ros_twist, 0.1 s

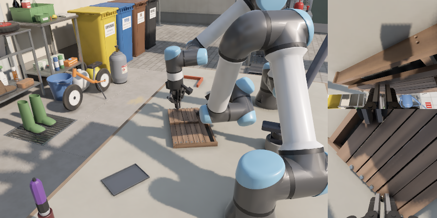R 489 -141 816, -6 -12 -99, 33 93 -13, 6. L 360 -110 811, 71 -20 -68, 26 97 -1, 8. Camera 72 1046 1454, 34 -82 -47, -93 -38 -2

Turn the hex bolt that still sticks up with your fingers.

right_twist: {linear: {x: 0.000, y: 0.000, z: 0.000}, angular: {x: 0.00, y: 0.00, z: 0.00}}
right_gripper: {position: 0.000}
left_twist: {linear: {x: 0.000, y: 0.000, z: 0.000}, angular: {x: 0.00, y: 0.00, z: 0.00}}
left_gripper: {position: 0.008}
